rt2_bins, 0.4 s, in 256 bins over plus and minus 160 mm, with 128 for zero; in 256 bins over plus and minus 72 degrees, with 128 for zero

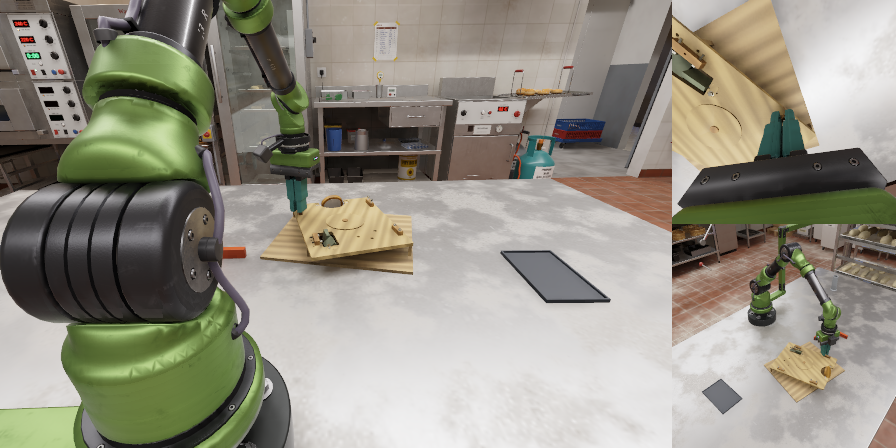R 470 -57 59, 0 -1 -100, 42 91 -1, 6. Camera -174 -122 314, 90 -2 -43, -3 -100 -1

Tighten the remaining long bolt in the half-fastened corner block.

0 130 130 128 128 127 70 236
